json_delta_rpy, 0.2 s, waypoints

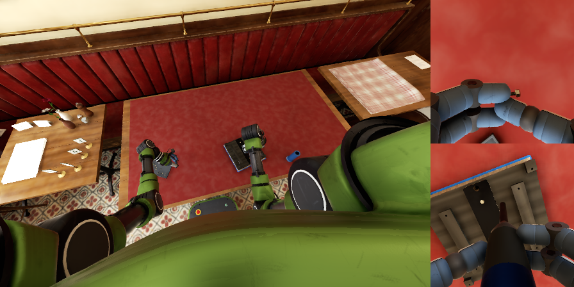R 389 -307 929, 1 9 -100, 4 100 9, 19, tips 0 -17 127, 12 20 130, -12 16 129. L 476 163 814, 17 -42 -89, -94 -35 -1, 0, tips 0 3 127, 12 -2 130, -12 -3 130. Base. Camera 94 -14 1737, 43 -10 -90, -23 -97 0

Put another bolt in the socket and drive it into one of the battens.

{"right": {"position": {"x": 7.1, "y": 65.4, "z": 5.8}, "rotation": {"roll": 11.5, "pitch": -0.9, "yaw": -6.6}, "grip": 0.03, "thumb": {"thumb_x": 0.0, "thumb_y": 16.0, "thumb_z": -10.2}, "index": {"index_x": 0.0, "index_y": -16.0, "index_z": -8.0}, "middle": {"middle_x": 0.0, "middle_y": -12.4, "middle_z": -6.7}}, "left": {"position": {"x": -8.0, "y": -56.5, "z": 6.4}, "rotation": {"roll": -11.8, "pitch": 9.3, "yaw": 18.7}, "thumb": {"thumb_x": 0.0, "thumb_y": -4.3, "thumb_z": -2.8}, "index": {"index_x": 0.0, "index_y": 2.9, "index_z": -2.0}, "middle": {"middle_x": 0.0, "middle_y": 4.1, "middle_z": -2.9}}, "base": {"forward": 0.0, "left": 0.1, "turn_left": 0.0}}
